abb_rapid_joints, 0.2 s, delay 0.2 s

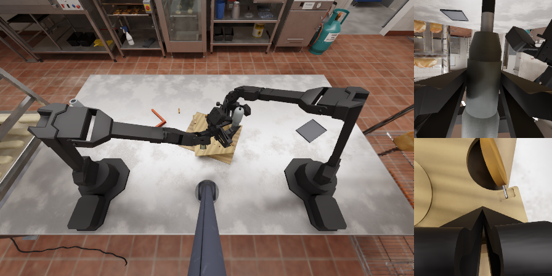R joints 46 26 90 16 49 -44, 385 -71 809, 5 34 -94, 99 -15 0, 0. L joints 78 23 99 -142 25 -32, 244 -122 944, 46 -87 -19, 88 47 -1, 29. Head 0 60. Camera -93 0 1412, 50 0 -87, 0 -100 0
T_ROB_R: MoveAbsJ [46.2,26.1,89.7,15.5,48.5,-43.8], vmax, fine, tool0;
T_ROB_R: g_MoveTo 0.0;
T_ROB_L: MoveAbsJ [77.7,22.7,99.3,-141.6,25.5,-32.0], vmax, fine, tool0;
T_ROB_L: g_MoveTo 29.3;
Set_head [0.0,59.9];

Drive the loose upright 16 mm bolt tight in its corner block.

T_ROB_L: MoveAbsJ [77.7,22.9,99.5,-142.2,25.9,-31.5], vmax, fine, tool0;
T_ROB_L: g_MoveTo 19.3;
